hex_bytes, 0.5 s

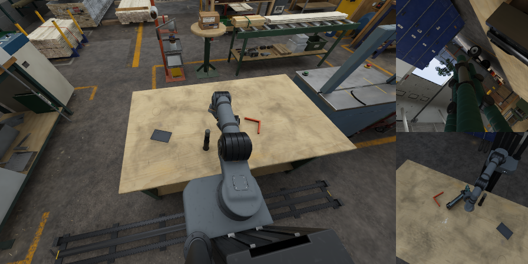R 272 760 418, 54 30 -79, -17 96 24, 9. Base. Camera 886, 0 83 56, 100 0 0

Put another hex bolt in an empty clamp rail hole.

7E6934839800800800EFE800800800
